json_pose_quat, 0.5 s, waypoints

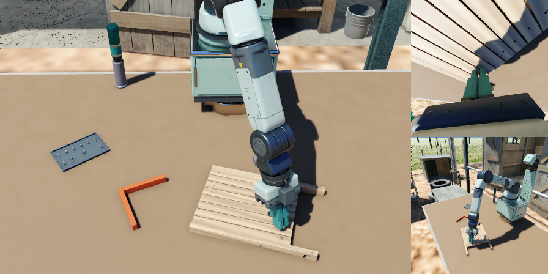R 551 91 45, 25 15 -96, -53 85 0, 6. Camera 1209 -91 915, -74 0 -67, 1 100 0
{"arm": {"position": [0.551, 0.091, 0.045], "rotation": [0.142, -0.274, 0.950, 0.040], "gripper": 0.006}}

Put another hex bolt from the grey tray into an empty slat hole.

{"arm": {"position": [0.551, 0.091, 0.041], "gripper": 0.000}}
